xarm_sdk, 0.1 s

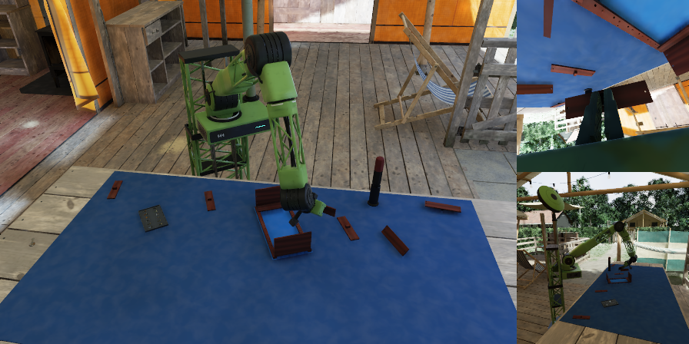R 781 102 134, -39 59 -71, -84 -54 2, 7. Base. Camera 1773 -546 1097, -77 32 -56, 40 91 -3
arm.set_servo_cartesian([780.8, 101.9, 134.1, 178.4, 44.6, -58.7])
arm.set_gripper_position(55)
base.move(0.0, 0.0, 0.0)

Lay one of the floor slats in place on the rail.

arm.set_servo_cartesian([774.1, 98.7, 143.4, 170.8, 42.5, -68.3])
arm.set_gripper_position(0)
